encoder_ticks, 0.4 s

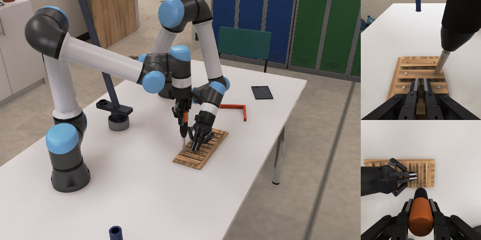R joints 30 -1 115 115 91 31, 390 -80 192, 3 0 -100, -2 -100 0, 32. L joints 19 31 130 181 43 117, 428 -39 40, -2 -77 -64, -100 2 0, 8. Camera 1014 -1300 1013, -40 76 -52, 89 45 -2
2388,2038,3352,3351,3082,2402,32,2268,2400,3524,4111,2536,3381,8

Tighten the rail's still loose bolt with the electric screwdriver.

2388,2038,3359,3361,3081,2402,15,2273,2411,3521,4115,2544,3385,9
